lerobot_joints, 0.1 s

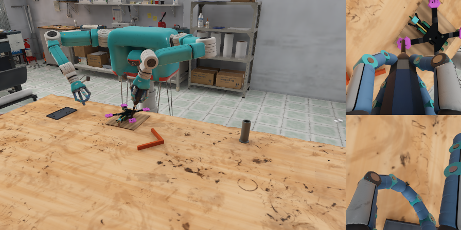R joints 73 70 -92 116 -83 33 -97, 417 -183 76, 11 55 -83, 87 -46 -19, 0, tips 0 -5 111, 85 0 118, 0 6 111, -75 0 122. L joints 82 64 -77 98 -70 68 -51, 485 207 183, 0 -36 -93, -14 -92 36, 27, tips 0 20 122, 21 0 122, 0 -20 122, -20 0 122. Torso joints 410. Base. Camera 1450 790 635, -83 -34 -44, -38 93 0
{"right_j1.pos": 73.4, "right_j2.pos": 69.8, "right_j3.pos": -91.9, "right_j4.pos": 115.7, "right_j5.pos": -83.2, "right_j6.pos": 32.8, "right_j7.pos": -97.4, "right_grip.pos": 0, "right_thumb_x.pos": 0.0, "right_thumb_y.pos": -4.9, "right_thumb_z.pos": 110.9, "right_index_x.pos": 84.9, "right_index_y.pos": 0.0, "right_index_z.pos": 117.6, "right_middle_x.pos": 0.0, "right_middle_y.pos": 5.9, "right_middle_z.pos": 111.1, "right_ring_x.pos": -75.2, "right_ring_y.pos": 0.0, "right_ring_z.pos": 121.8, "left_j1.pos": 82.2, "left_j2.pos": 64.5, "left_j3.pos": -77.0, "left_j4.pos": 98.1, "left_j5.pos": -70.1, "left_j6.pos": 67.8, "left_j7.pos": -51.3, "left_grip.pos": 22, "left_thumb_x.pos": 0.0, "left_thumb_y.pos": 20.4, "left_thumb_z.pos": 121.8, "left_index_x.pos": 20.7, "left_index_y.pos": 0.0, "left_index_z.pos": 121.8, "left_middle_x.pos": 0.0, "left_middle_y.pos": -20.5, "left_middle_z.pos": 122.2, "left_ring_x.pos": -20.0, "left_ring_y.pos": 0.0, "left_ring_z.pos": 122.1, "t1.pos": 410.0, "forward.pos": 0.0, "left.pos": 0.0, "turn_left.pos": 0.0}

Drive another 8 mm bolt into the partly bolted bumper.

{"right_j1.pos": 69.7, "right_j2.pos": 69.2, "right_j3.pos": -88.6, "right_j4.pos": 116.8, "right_j5.pos": -81.7, "right_j6.pos": 28.7, "right_j7.pos": -114.0, "right_grip.pos": 0, "right_thumb_x.pos": 0.0, "right_thumb_y.pos": 4.0, "right_thumb_z.pos": 102.8, "right_index_x.pos": 85.5, "right_index_y.pos": 0.0, "right_index_z.pos": 117.1, "right_middle_x.pos": 0.0, "right_middle_y.pos": -8.0, "right_middle_z.pos": 99.0, "right_ring_x.pos": -75.8, "right_ring_y.pos": 0.0, "right_ring_z.pos": 121.9, "left_j1.pos": 82.6, "left_j2.pos": 61.1, "left_j3.pos": -75.2, "left_j4.pos": 95.2, "left_j5.pos": -67.4, "left_j6.pos": 69.5, "left_j7.pos": -55.2, "left_grip.pos": 10, "left_thumb_x.pos": -1.0, "left_thumb_y.pos": -5.6, "left_thumb_z.pos": 105.8, "left_index_x.pos": -14.2, "left_index_y.pos": 2.0, "left_index_z.pos": 95.8, "left_middle_x.pos": -3.0, "left_middle_y.pos": 15.5, "left_middle_z.pos": 95.2, "left_ring_x.pos": 16.0, "left_ring_y.pos": 2.0, "left_ring_z.pos": 96.1, "t1.pos": 410.0, "forward.pos": 0.0, "left.pos": 0.0, "turn_left.pos": 0.0}
